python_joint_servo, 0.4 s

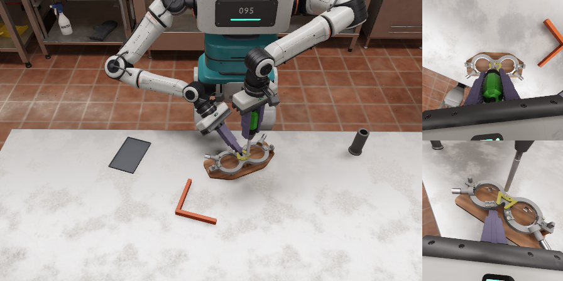R joints 32 46 -67 122 -152 44 25, 428 -23 25, 48 60 -64, 78 -63 0, 0. L joints 113 7 -114 79 -62 76 98, 481 4 179, 0 0 -100, 56 -83 0, 33. Torso joints 324. Base. Camera 1245 -138 984, -67 2 -74, 2 100 0
right.servo_j([0.558, 0.794, -1.169, 2.138, -2.658, 0.772, 0.436])
right.gripper.move(0.000)
left.servo_j([1.973, 0.115, -1.987, 1.377, -1.088, 1.329, 1.704])
left.gripper.move(0.033)
torso.move(0.324)
base.move(0.000, 0.000, 0.000)

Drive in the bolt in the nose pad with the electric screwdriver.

right.servo_j([0.559, 0.787, -1.181, 2.117, -2.648, 0.788, 0.431])
left.servo_j([1.956, 0.097, -1.989, 1.354, -1.093, 1.322, 1.701])
left.gripper.move(0.010)
